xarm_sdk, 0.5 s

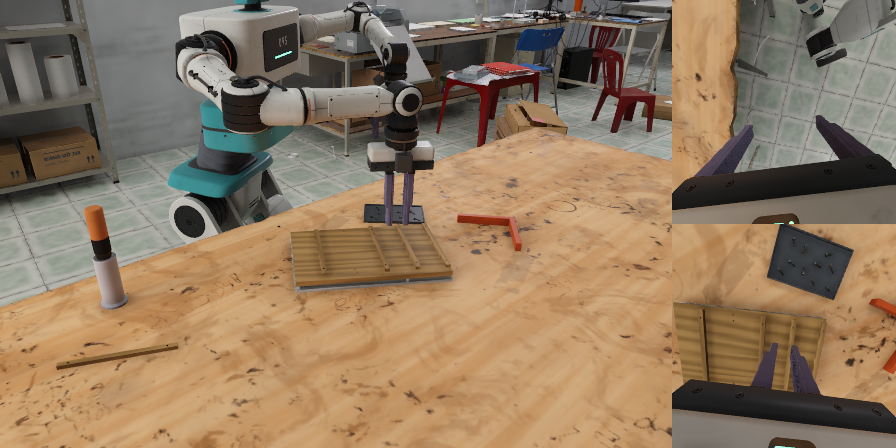R 530 -276 73, 0 0 -100, 91 41 0, 24. L 376 299 62, 0 0 -100, -97 23 0, 116. Base. Camera 751 -1279 580, -30 84 -45, 94 34 0
right.set_servo_cartesian([529.9, -276.4, 73.4, 179.9, 0.1, 114.5])
right.set_gripper_position(160)
left.set_servo_cartesian([375.7, 299.2, 62.2, -179.9, 0.3, -103.5])
left.set_gripper_position(769)
base.move(0.0, 0.0, 0.0)

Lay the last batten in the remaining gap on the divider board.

right.set_servo_cartesian([478.2, -360.8, 86.4, 180.1, -0.3, 100.4])
right.set_gripper_position(173)
